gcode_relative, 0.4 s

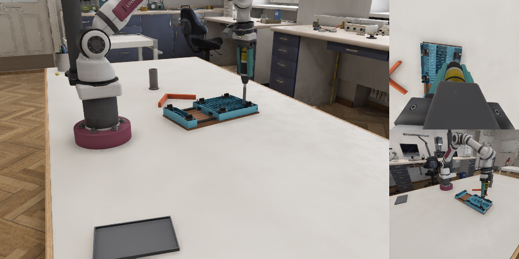R 516 36 916, 11 2 -99, 22 -98 1, 33. Camera -107 -1009 1186, 35 86 -38, 93 -38 0

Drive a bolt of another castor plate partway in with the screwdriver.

G91 G1 X0.3 Y-0.4 Z-3.6 A0.0 B0.0 C0.0 S0.8
